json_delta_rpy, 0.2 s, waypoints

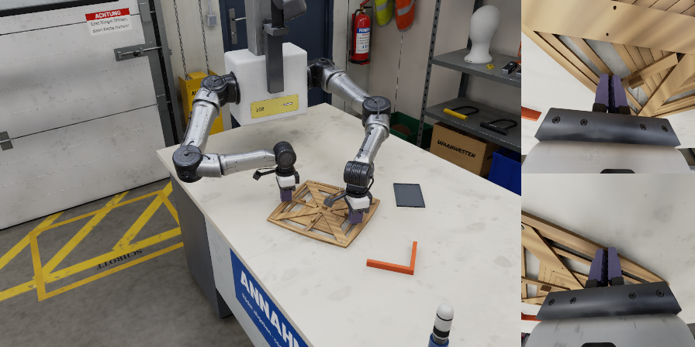R 434 -100 27, 0 0 -100, -98 19 0, 5. L 649 60 26, 0 1 -100, -98 19 0, 5. Base. Camera 1651 -568 896, -82 26 -51, 33 94 -6

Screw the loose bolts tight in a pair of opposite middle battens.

{"right": {"position": {"x": 0.1, "y": 0.1, "z": 0.1}, "rotation": {"roll": 0.0, "pitch": 0.0, "yaw": -1.3}, "grip": 0.11}, "left": {"position": {"x": 0.5, "y": 0.6, "z": -0.7}, "rotation": {"roll": 0.0, "pitch": 0.1, "yaw": -0.2}, "grip": 0.11}}
